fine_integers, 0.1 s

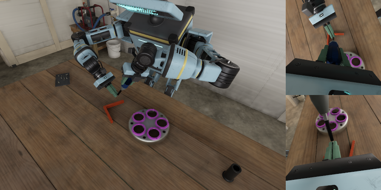R 488 -15 125, 1 78 -63, 100 0 0, 2. L 488 70 250, 0 -50 -87, -77 55 -32, 33. Base. Camera 962 459 713, -63 -39 -67, -56 83 4
48802,-1516,12457,-16923,-16871,-8136,178,48846,7004,24953,12165,-25628,6870,3325,0,0,0

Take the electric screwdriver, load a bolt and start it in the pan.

48802,-1517,12456,-16914,-16865,-8146,1678,48832,6999,25019,12165,-25625,6890,0,2,16,0
